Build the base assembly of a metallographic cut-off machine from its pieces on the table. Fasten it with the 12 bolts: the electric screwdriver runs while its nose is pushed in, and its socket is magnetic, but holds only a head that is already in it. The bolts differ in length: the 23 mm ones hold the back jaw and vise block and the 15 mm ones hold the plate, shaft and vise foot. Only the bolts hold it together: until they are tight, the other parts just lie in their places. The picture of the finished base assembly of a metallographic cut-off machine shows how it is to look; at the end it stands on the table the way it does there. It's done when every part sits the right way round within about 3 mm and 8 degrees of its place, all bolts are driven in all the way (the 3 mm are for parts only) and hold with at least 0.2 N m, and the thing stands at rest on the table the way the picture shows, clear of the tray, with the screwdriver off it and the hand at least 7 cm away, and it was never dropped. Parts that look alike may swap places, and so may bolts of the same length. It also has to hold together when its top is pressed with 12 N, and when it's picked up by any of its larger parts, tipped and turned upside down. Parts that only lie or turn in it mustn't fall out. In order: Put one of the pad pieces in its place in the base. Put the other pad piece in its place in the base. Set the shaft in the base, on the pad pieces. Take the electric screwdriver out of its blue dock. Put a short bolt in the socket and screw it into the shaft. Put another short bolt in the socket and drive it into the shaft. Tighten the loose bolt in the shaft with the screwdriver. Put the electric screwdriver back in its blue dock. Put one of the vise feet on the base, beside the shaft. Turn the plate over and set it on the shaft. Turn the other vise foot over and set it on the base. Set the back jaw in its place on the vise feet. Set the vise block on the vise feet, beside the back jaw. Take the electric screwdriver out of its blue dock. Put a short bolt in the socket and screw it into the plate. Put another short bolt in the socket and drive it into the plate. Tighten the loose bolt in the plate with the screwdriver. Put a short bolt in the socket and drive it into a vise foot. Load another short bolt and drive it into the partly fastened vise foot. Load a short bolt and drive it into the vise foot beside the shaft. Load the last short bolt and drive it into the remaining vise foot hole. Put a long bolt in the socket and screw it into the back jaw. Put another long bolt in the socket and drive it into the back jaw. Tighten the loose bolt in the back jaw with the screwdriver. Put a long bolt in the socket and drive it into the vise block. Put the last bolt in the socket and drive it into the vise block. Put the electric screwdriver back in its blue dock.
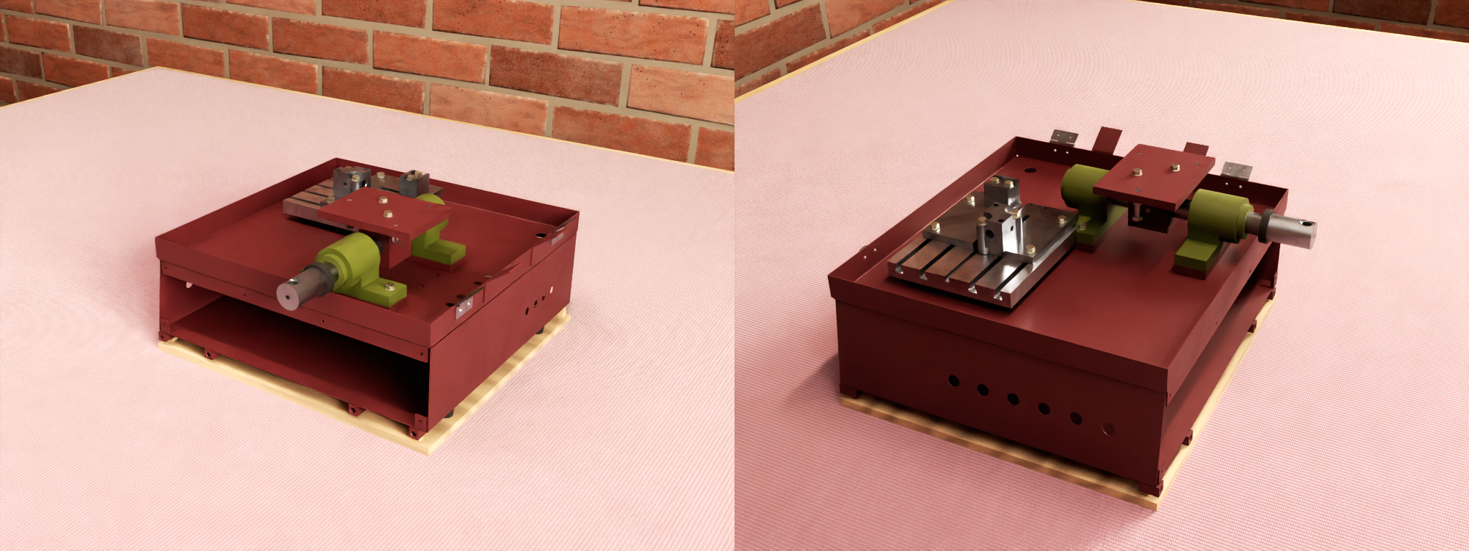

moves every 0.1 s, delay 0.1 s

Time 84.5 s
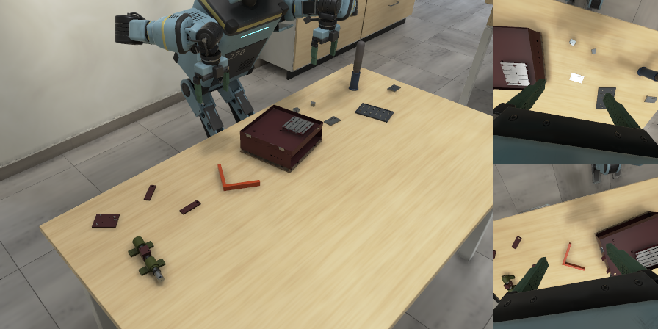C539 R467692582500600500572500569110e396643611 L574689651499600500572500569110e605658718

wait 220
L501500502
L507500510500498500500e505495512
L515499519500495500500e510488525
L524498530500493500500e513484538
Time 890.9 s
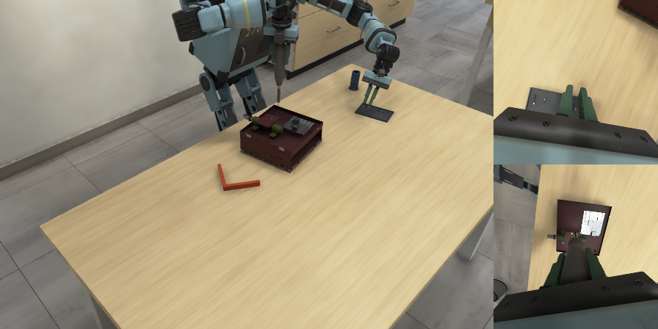C539 R524670600501600500596499473036e452629586 L628740649474593475415490551013e625673738

R472503483 L541516511519494482500
R483503490 L530510506513496486500
R491504496 L517506503508498492500
R497504499 L507503501
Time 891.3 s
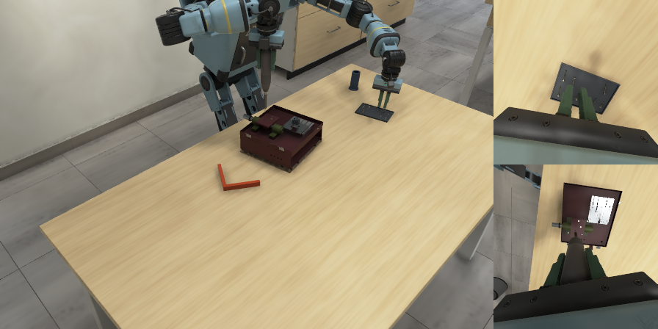C539 R513672594500600500596500473036e439632587 L644745652498600498409499542013e621669725

R500503501 L501501500501500499500
hold
R500500500
R500499500
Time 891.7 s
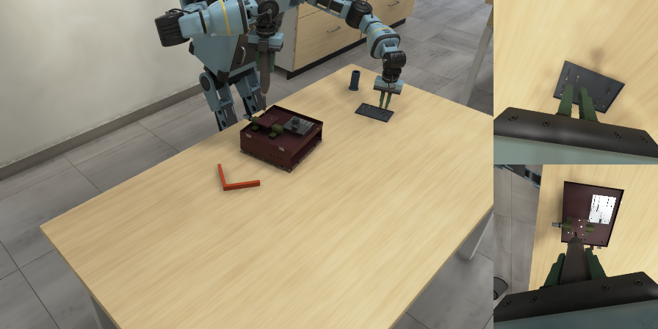C539 R513673594500600500596500473036e438633587 L645746653499600500409500542013e620669723

hold
hold
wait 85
R500500500 L500506500500501500503
R500502501 L500516500500502500500
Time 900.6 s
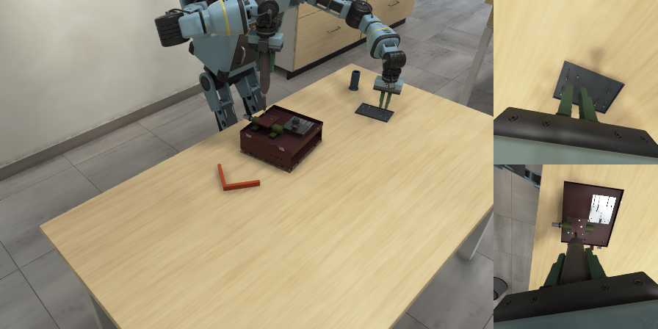C539 R513673594500600500596500473036e438633587 L645746653499600500409500542013e620669723

R501504501 L499521500500503500497
R501506501 L500518500
R500507500 L500514501
R500507499 L500509501
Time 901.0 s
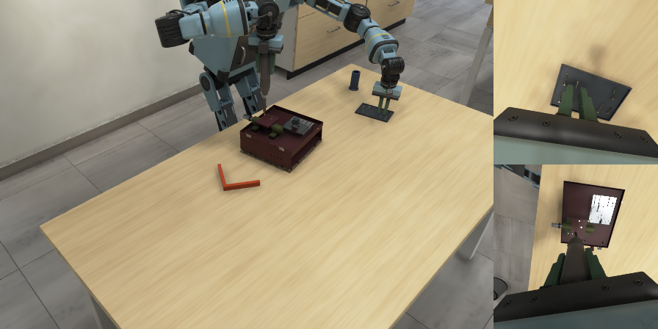C539 R513675594500600500596500473036e438634587 L645753652499600500411499545009e618673721

R500506500 L500506500
R500504500
R500503500 L500502500
R500502500 L500501500500500500503
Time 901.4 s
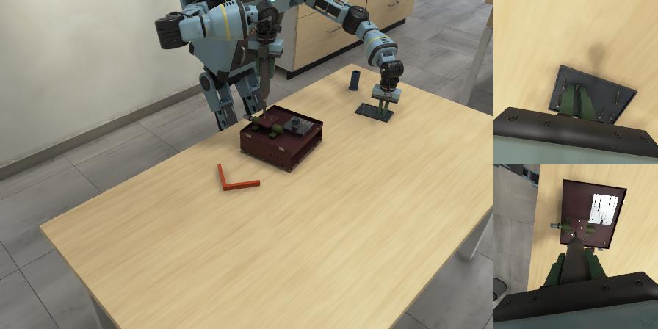C539 R513679594500600500596500473036e437636587 L645756653499600500411500545009e617675720

R500502501 L499501500500500500491
R500501500 L500500500
R500501500
hold
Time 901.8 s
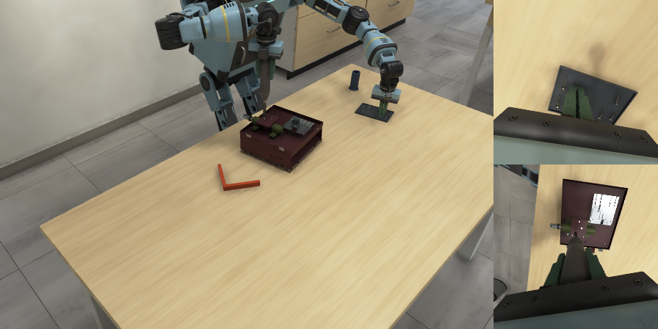C539 R513680594500600500596500473036e437636587 L645757652499600499411500545002e617675720

R500500501
hold
hold
R500500500
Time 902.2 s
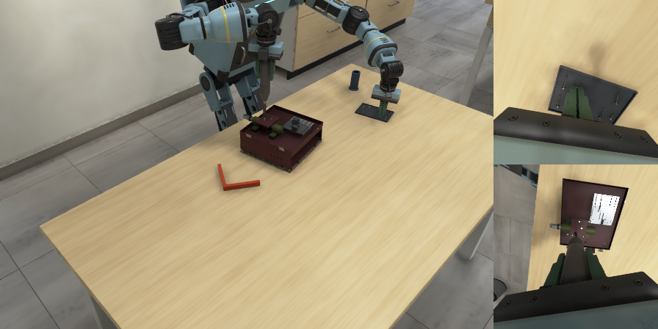C539 R513681594500600500596500473036e437636587 L645757653499600499411500545002e617675720

hold
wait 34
R500499501
R500501501
hold
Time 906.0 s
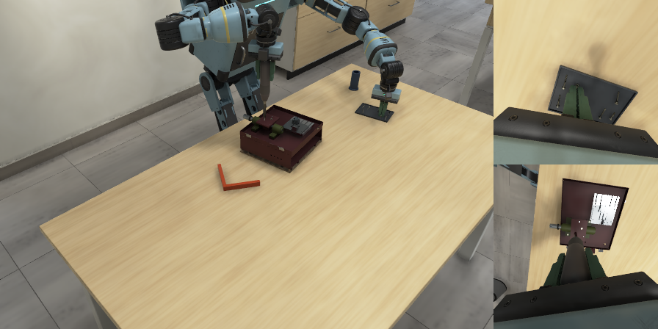C539 R513681594500600500596500473036e437637587 L645757653499600500411500545002e617675720

R500500500
hold
R499500501
R499500501
R500500500
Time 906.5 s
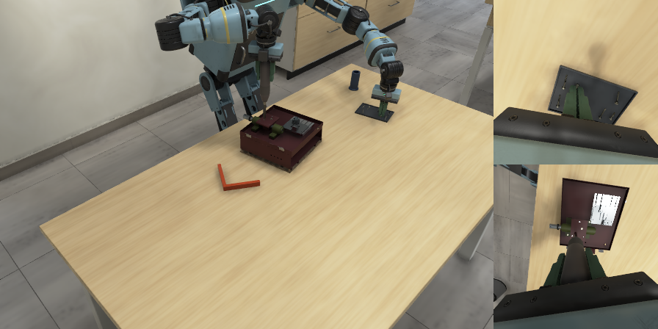C539 R513682594500600500596500473036e437637587 L645757653499600499411500545002e617675720

R500500500
R500500500
R500500500
R501500500
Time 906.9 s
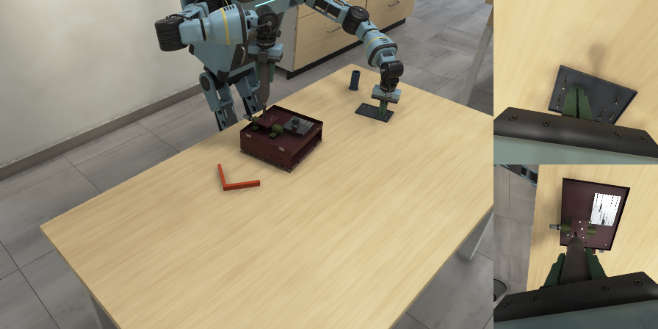C539 R513683594500600500596500473036e437637587 L645757653499600500411500545002e617675720

hold
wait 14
R500498500
R500497500
hold
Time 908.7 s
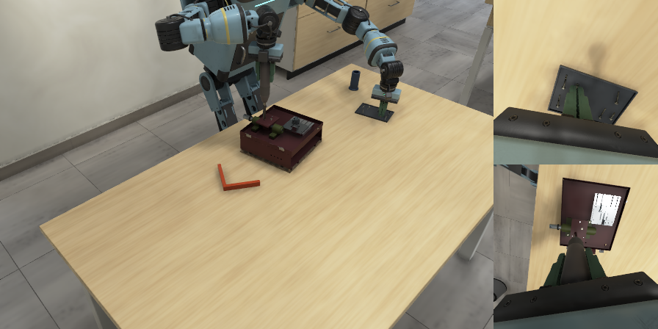C539 R513683594500600500596500473036e437637587 L645757653499600500411500545002e617675720

hold
hold
R500500501
hold
R500500500
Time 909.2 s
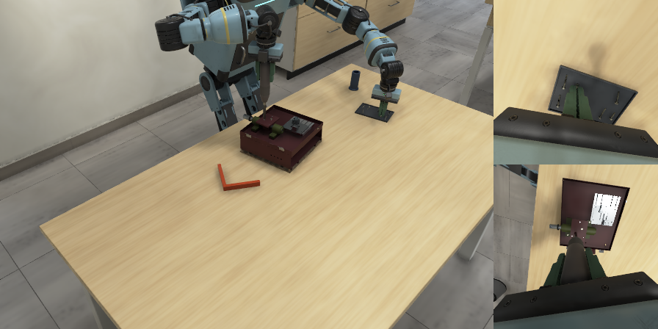C539 R513683594500600500596500473036e437637587 L645756653499600499411500545002e617675720

R500500500
hold
R500500500
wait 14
R501498500
hold
R501497500
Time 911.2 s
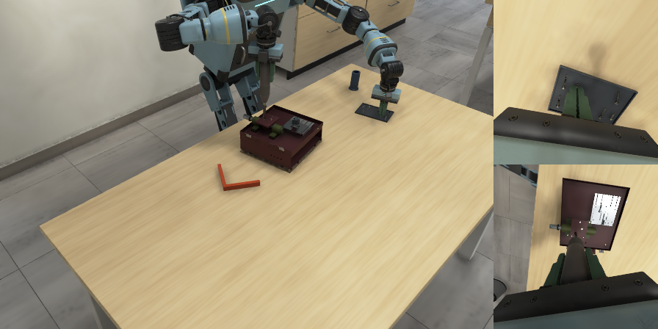C539 R513683594500600500596500473036e437637587 L645757653499600499411500545002e617675720

R500498500e499496501
R500499500 Le503500502
R500500500e499499500
R499501501
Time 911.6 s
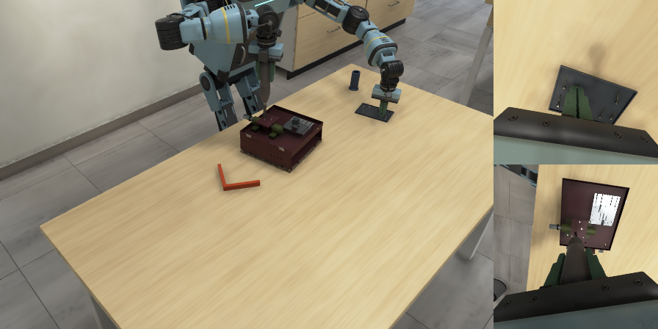C539 R514682594500600500596500473036e437637587 L645756652500600499411500545002e617674720

hold
hold
R500499500
hold
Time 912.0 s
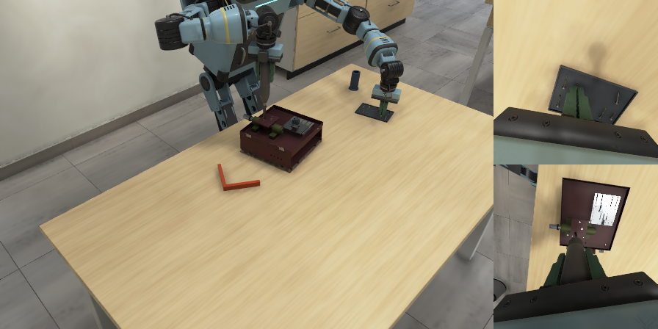C539 R513683594500600499596500473036e437636587 L645757653499600500411500545002e618675720

hold
hold
hold
hold
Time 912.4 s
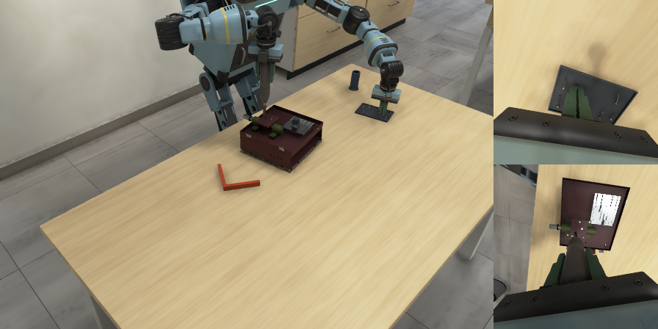C539 R513683594500600500596500473036e437636587 L645757653499600499411500545002e618675720

hold
hold
hold
hold
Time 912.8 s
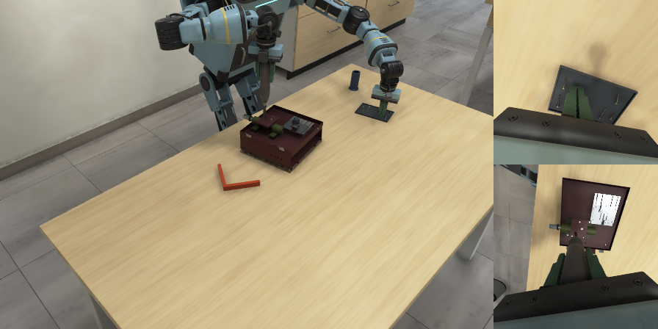C539 R513683594500600500596500473036e437636587 L645757653499600499411500545002e618675720

hold
hold
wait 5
R501500500
hold
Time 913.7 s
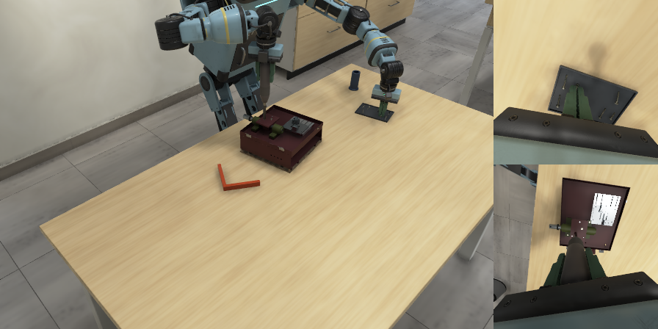C539 R513683594500600500596500473036e437636587 L645757653499600499411500545002e618675720

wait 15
R500501500
hold
R500502500
R500503499
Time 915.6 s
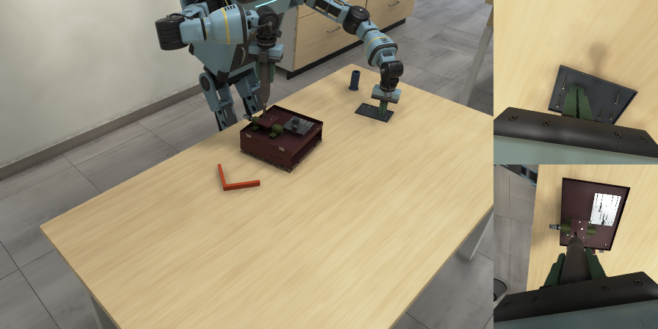C539 R513683594500600500596500473036e437636587 L645756653499600499411500545002e618675720

R500503500
hold
R499503500
hold
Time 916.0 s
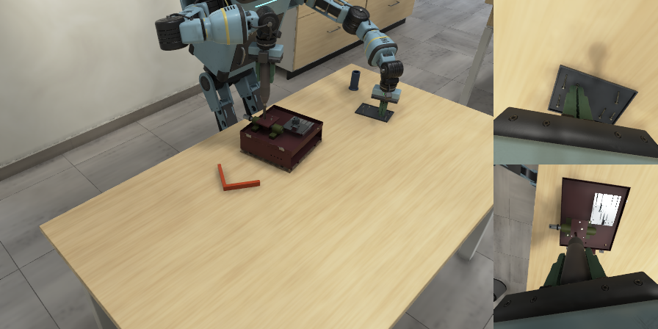C539 R513683594500600500596500473036e437637587 L645757653499600499411500545002e618675720

hold
hold
hold
hold
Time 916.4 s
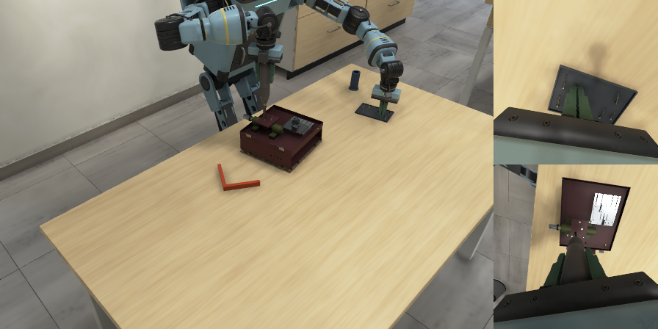C539 R513683594501600500596499473036e437637587 L645757653499600499411500545002e618675720

hold
hold
hold
hold
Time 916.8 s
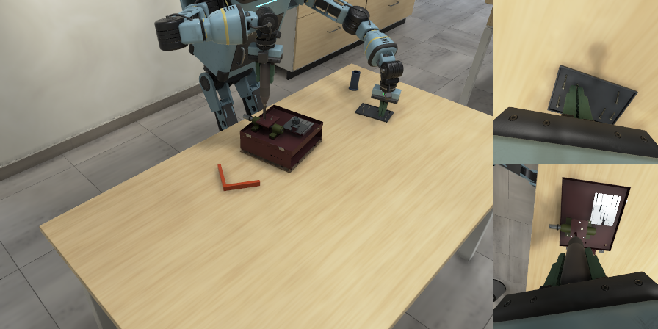C539 R513684594501600500596499473036e437637587 L645757653499600499411500545002e618675720

hold
hold
hold
R500502500
